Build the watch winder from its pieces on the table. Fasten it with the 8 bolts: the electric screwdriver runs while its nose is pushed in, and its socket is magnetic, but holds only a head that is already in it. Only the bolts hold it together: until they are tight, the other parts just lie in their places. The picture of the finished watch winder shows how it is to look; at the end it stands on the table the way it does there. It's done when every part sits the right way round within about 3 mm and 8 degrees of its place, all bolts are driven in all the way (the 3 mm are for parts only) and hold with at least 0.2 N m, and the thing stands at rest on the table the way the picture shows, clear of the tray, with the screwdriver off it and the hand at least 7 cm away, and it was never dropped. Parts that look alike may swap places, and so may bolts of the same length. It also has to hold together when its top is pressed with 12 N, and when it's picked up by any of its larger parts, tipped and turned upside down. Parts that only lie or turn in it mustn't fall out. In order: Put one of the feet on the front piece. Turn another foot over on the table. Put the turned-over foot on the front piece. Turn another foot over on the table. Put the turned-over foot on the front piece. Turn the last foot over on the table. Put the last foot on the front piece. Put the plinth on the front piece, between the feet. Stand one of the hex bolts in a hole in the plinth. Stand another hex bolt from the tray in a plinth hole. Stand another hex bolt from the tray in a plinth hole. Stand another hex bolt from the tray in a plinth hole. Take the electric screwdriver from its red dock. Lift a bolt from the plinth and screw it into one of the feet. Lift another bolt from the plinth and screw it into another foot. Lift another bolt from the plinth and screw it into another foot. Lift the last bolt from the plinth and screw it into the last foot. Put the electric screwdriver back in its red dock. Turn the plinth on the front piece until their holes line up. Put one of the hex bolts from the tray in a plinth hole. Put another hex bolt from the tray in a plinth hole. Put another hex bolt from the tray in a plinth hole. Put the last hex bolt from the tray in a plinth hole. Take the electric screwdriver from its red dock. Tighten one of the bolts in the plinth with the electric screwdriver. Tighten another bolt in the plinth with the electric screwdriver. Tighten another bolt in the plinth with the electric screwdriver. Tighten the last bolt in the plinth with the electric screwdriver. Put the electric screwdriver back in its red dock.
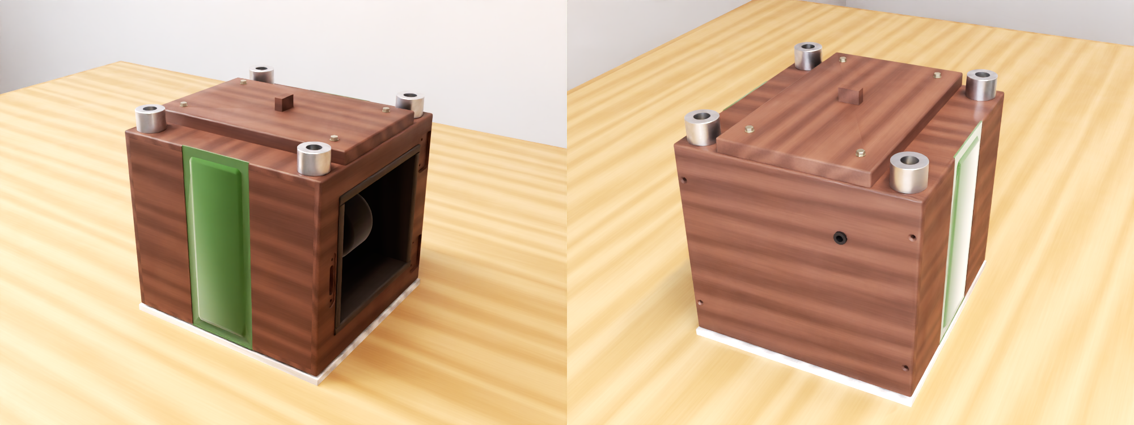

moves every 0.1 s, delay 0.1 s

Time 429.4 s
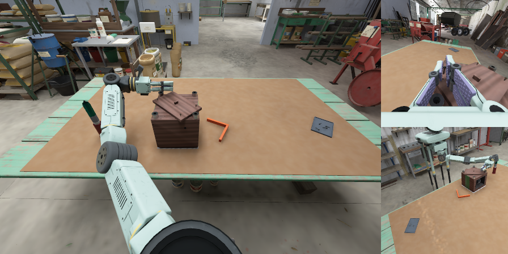C543 R473580408598511515517488402006e441594315 E500543

R499505500
R499504500
R500504500
R501504500
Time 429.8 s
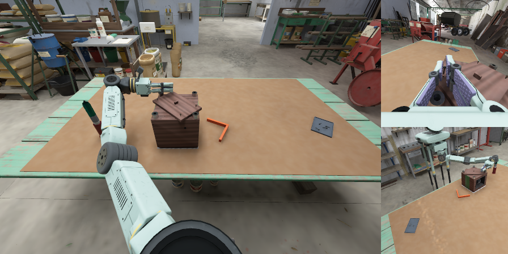C543 R473582408598511515517488402006e441594315 E500543

R500504500
R500504500
R500503500
R499502501
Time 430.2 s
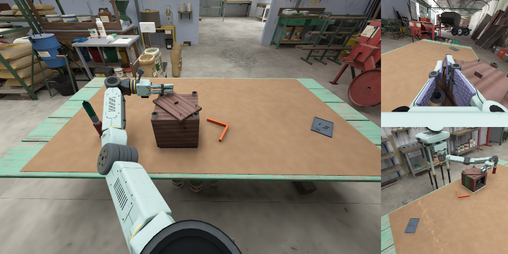C543 R473584408598511515517488402006e441595315 E500543

hold
R500500500
R501500500
R501500500
hold
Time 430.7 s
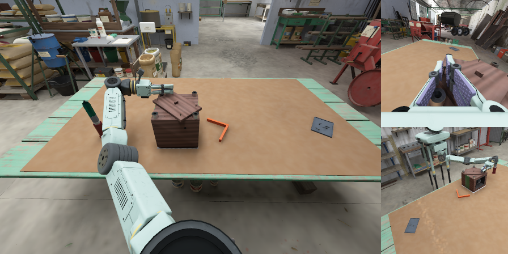C543 R473584408598511515517488402006e441595315 E500543

R500501500
hold
R499501499
hold
R500500500
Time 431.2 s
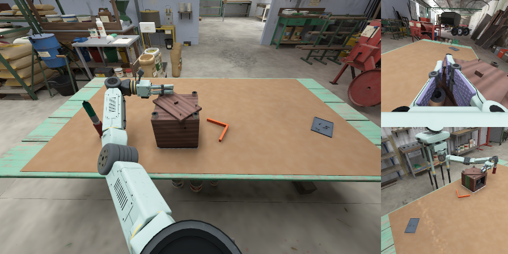C543 R473584408598511515517488402006e441596315 E500543

R501500501
hold
R500501500
hold
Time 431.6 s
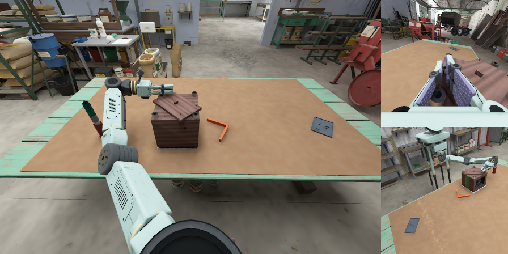C543 R473584408598511515517488402006e441596315 E500543

R500501500
R500501500
R500502500
R500502500
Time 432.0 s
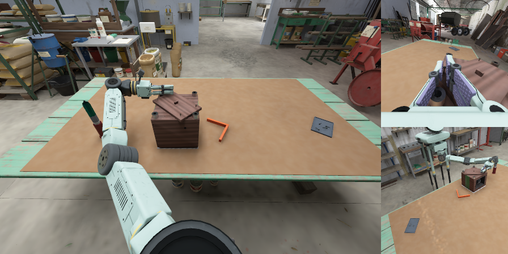C543 R473585408598511515517488402006e441596315 E500543

hold
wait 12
R500500500500500500505
hold
hold
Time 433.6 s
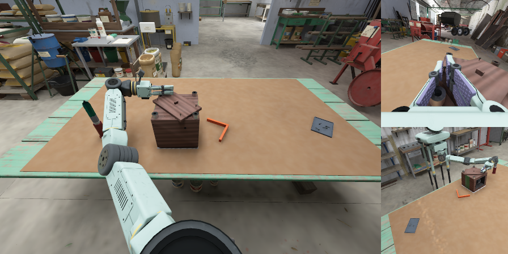C543 R473585408598511515517488402007e441596315 E500543

hold
hold
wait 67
R500500500500500500540
R500498500500500500540
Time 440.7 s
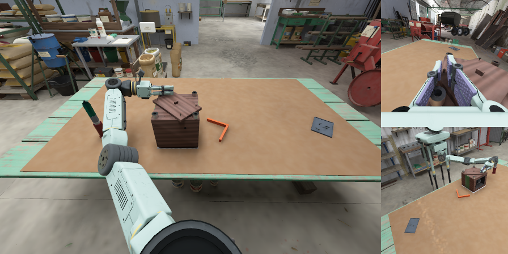C543 R473585408598511515517488402011e441596315 E500543

R500495500500500500540
R500488500500500500534
R500482499500499500500
R500473500501495502500
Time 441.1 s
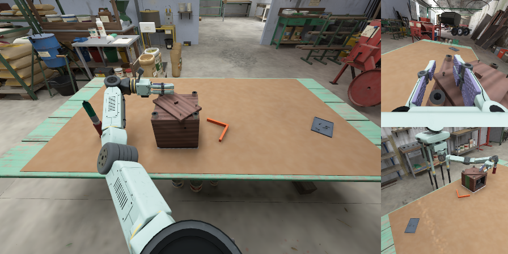C543 R473582408598511516517488402044e441595315 E500543

R499463501500490505500
R488462497500485507500
R472468490500483508500
R457480484500484506500
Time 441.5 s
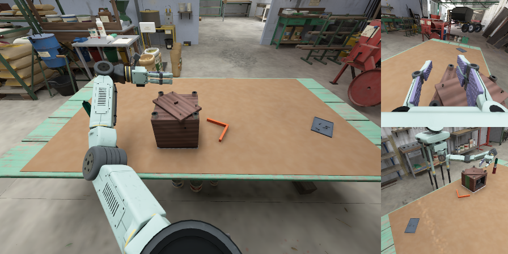C543 R470567407593519531534491406056e435592310 E500543

R452489482499487505500
R451495481499489504500
R451496481499491504500
R452497481499492504500
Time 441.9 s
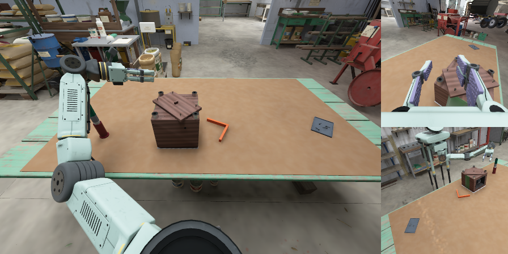C543 R450563400584526548552493415056e424591296 E500543

R452498482499492504500
R450499481499492503500
R449500481498493503500
R449501481498493503500
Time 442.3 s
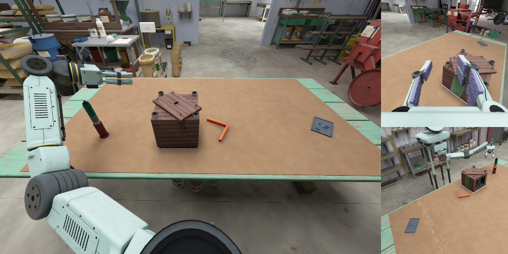C543 R429562391576531557562494421056e418588287 E500543

R450502481498492504500
R449503480498492504500
R449505481498492503500
R450508483498491503500
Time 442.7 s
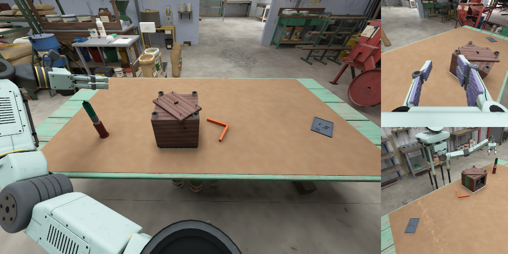C543 R407563383567536564570496429056e414583281 E500543

R451511483498491504500
R453516483497491504500
R457524485497490504500
R465535488497490504500
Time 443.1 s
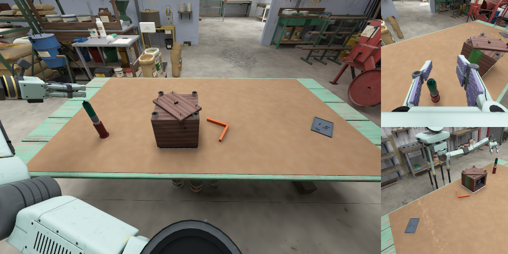C543 R386568376557542571579497439056e413578276 E500543

R475544491497490504500
R486550495497491503500
R495552498498493502500
R499550499498494502500
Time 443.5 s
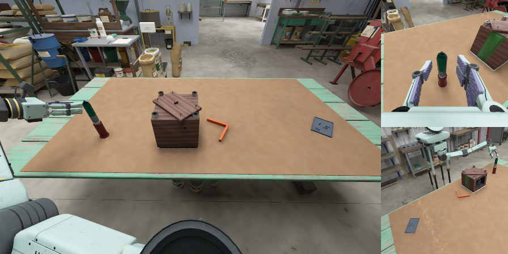C543 R377588373544547576587499450056e411588268 E500543

R499544500498495502500
R499536500498496501500
R499526500
R499515500
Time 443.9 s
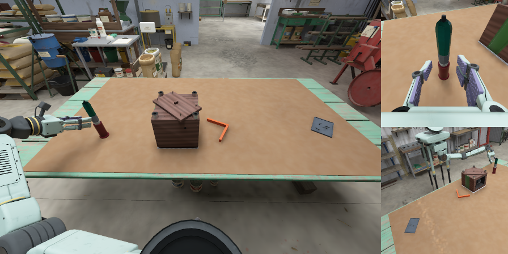C543 R377605372538550578590499456056e412601262 E500543

R500509500
R500505500
hold
R500500500
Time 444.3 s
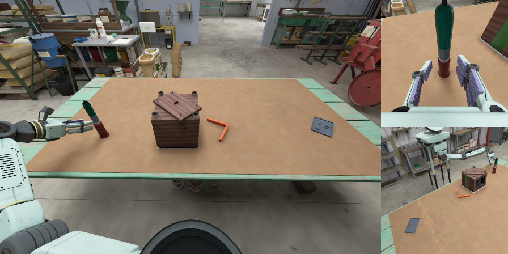C543 R376609372538550578590499456056e412603261 E500543

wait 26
R500499500
R500496500
R500492500500499501500
R501487500500497501500
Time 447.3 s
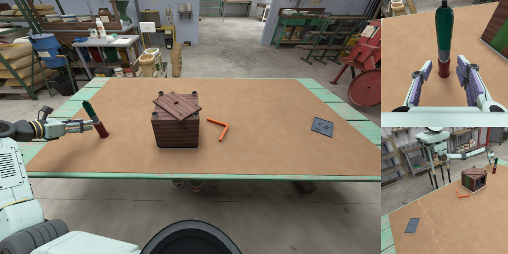C543 R376608372538550578590499456056e412603261 E500543

R503485499500493500500
R507490499500483500500e502518474
R510497499500475500500
R512503499500473500500
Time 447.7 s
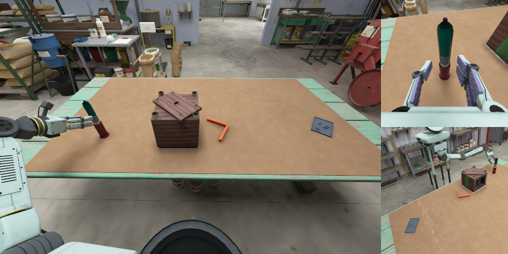C543 R378603372523551583596500473056e412605255 E500543

R511508499501476500500
R508512500501485499500
R505512501501494499500
R502510500
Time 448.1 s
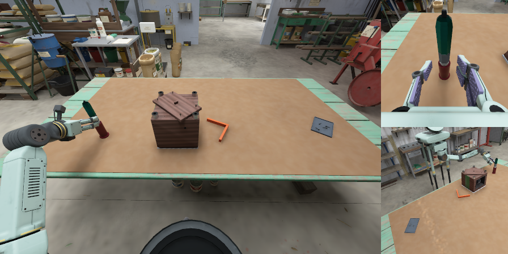C543 R382607372498550586600500502056e415614244 E500543

R500506500500500500500
R499503500
hold
hold
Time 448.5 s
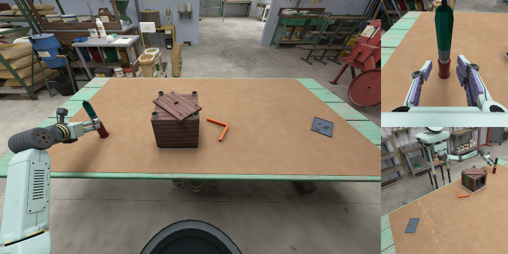C543 R382609372498550587600500503056e416616243 E500543

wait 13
R500500501
R500500505
R499500510500501500497
R499501516500502500507
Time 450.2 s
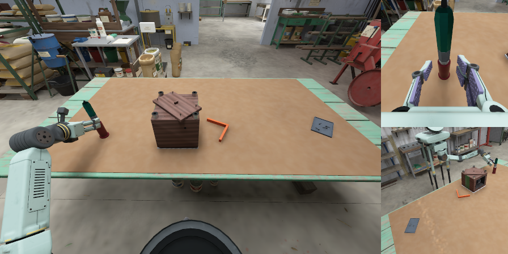C543 R382609374499550587600500502056e415615245 E500543

R498500520500502500490
R499500520
R499500517
R500500512
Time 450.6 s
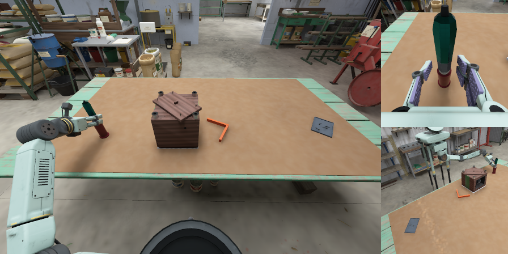C543 R382609382501550586600500500055e414613251 E500543

R500500508500500500489
R499500504
R500500503
hold
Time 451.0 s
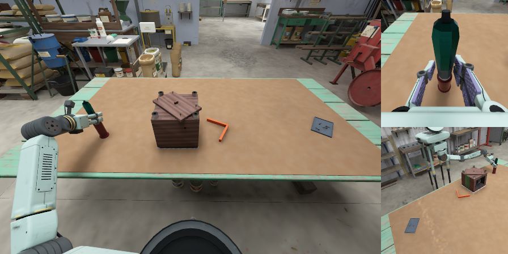C543 R382609385501550586600499500042e414612254 E500543

hold
R500500500500500500460
R500500500500500500460
R500500500500500500463
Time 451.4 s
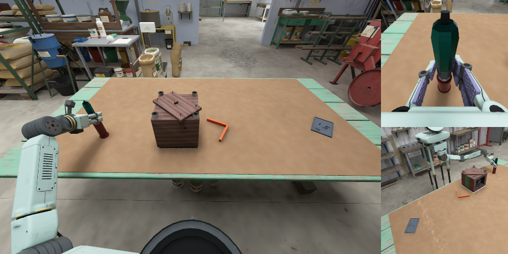C543 R382609385501550586600499500032e414612254 E500543

hold
hold
hold
hold
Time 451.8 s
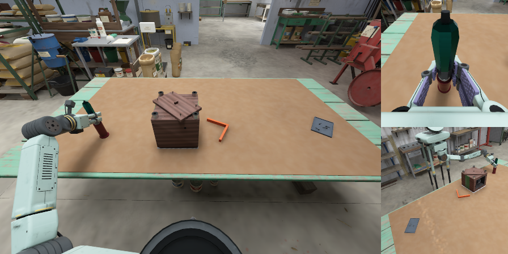C543 R382609385501550586600499500028e414612254 E500543

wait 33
R500498500
R500493500
R500486499
R501476499
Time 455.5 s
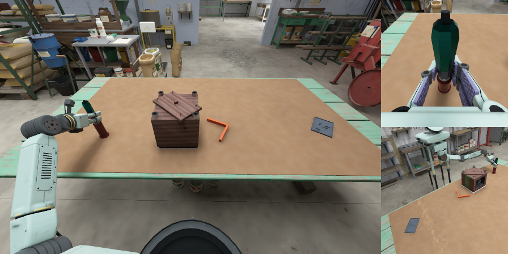C543 R382608385501550586600499500028e414611254 E500543

R501468500
R500462501
R500461500
R500465500
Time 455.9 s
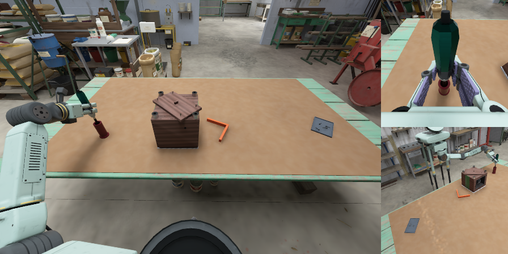C543 R382594385501550586600500500028e412604256 E500543

R501469500
R502474500
R506478501
R518478503501502500500
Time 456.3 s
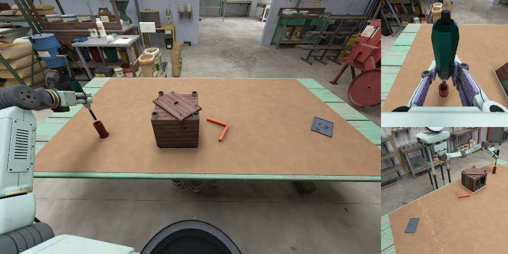C543 R383582385501550586600499500028e410595258 E500543

R531476504501504501500
R540476504500506501500
R543476504500506500500
R546477506500506499500
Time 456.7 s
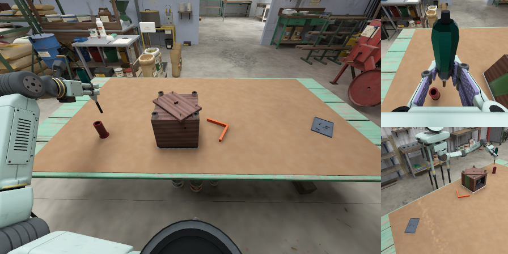C543 R396572387506550586600500493028e409591259 E500543

R546479507500506500500
R546480506500507500500
R546481504500507500500
R545481504500506500500
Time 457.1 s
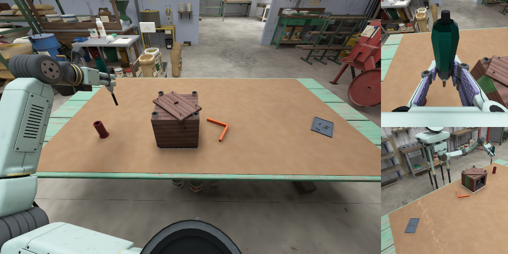C543 R416563389514550585599500484028e410586263 E500543

R545481505500506500500
R547482506500507500500e504490518
R547483506500507500500
R546485506500506500500
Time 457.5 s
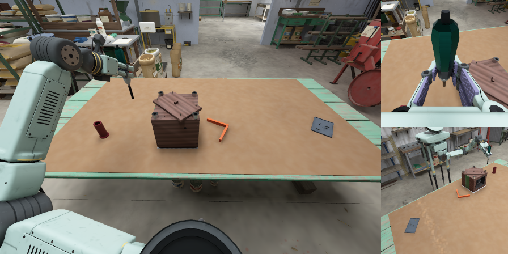C543 R436556392521551584597500475028e411581269 E500543

R546486505501506500500
R545488505501506499500
R538492505500505499500
R525498504500504500500
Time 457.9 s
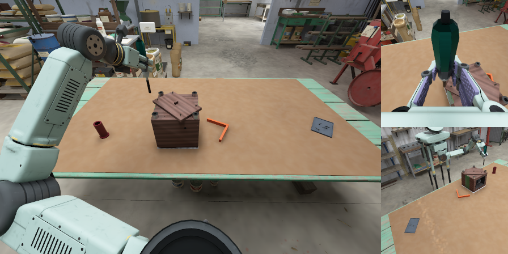C543 R456551394529550582594500467028e413576276 E500543

R514503502
R506505500
R502505499
hold
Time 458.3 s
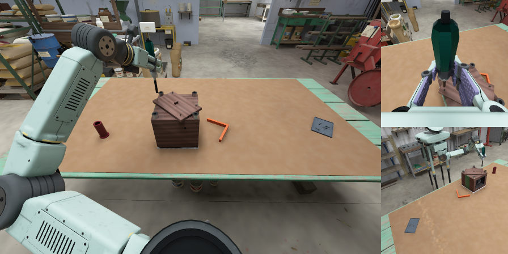C543 R461552395531550581594500465028e414576279 E500543

hold
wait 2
R500500500
hold
hold
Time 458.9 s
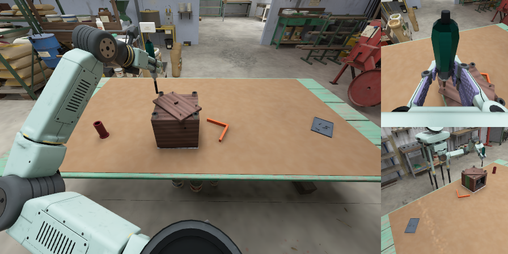C543 R461553395531550581594500465028e414576279 E500543

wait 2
R499500499
R499502498
R499504497501500499500
R500506496
R500506496
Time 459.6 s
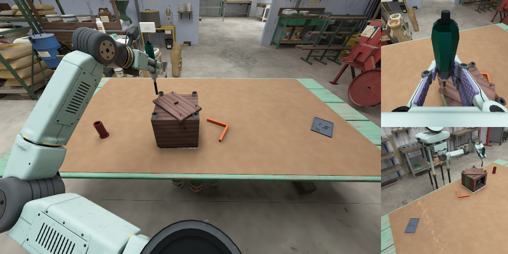C543 R461554394531550581594500465028e413578278 E500543

R499506496500500499500
R499505497
R499505498
R500504499
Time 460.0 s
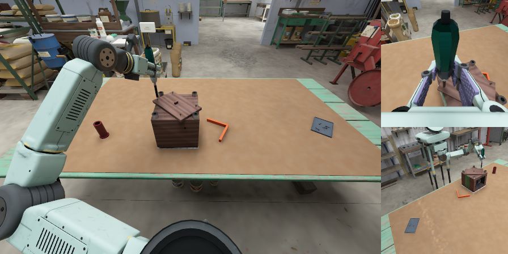C543 R461557393531549581594499465028e413581276 E500543

R500503500
R500503500
R500502500
hold
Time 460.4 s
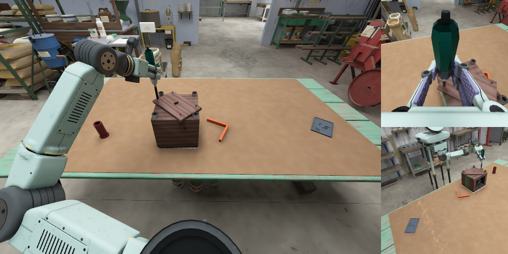C543 R461558393531549581594499465028e413582276 E500543

hold
hold
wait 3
R501502500
R501503500
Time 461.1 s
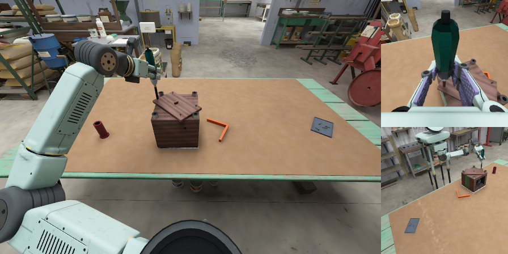C543 R461559393531549582594499465028e413582276 E500543

R500504500
R500505500
R500505501
hold
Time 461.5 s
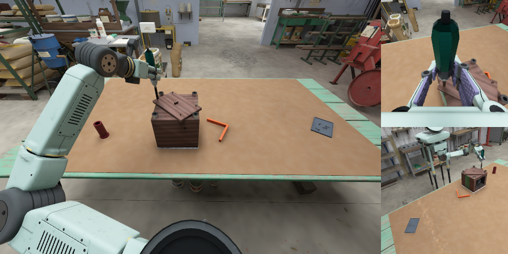C543 R461559393531548582594499465028e413583276 E500543

hold
hold
hold
R500501500
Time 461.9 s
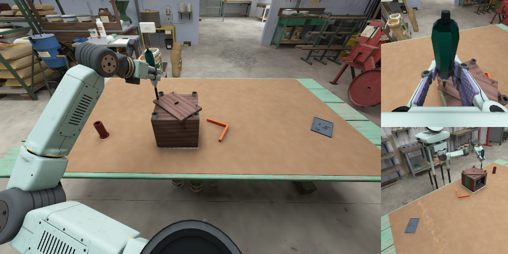C543 R461559393531548582594499465028e413583276 E500543

R500500500
R500500500
hold
hold
